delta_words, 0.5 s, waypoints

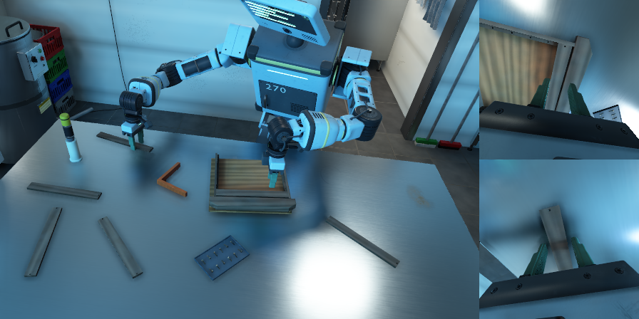R -370 923 1216, 0 100 0, -35 0 -94, 47. L 174 831 929, 0 100 0, 3 0 -100, 36. Base. Camera 937, 5 63 78, 100 -7 0

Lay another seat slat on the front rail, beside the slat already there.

R tipaway 0 close 33 L right 1 up 1
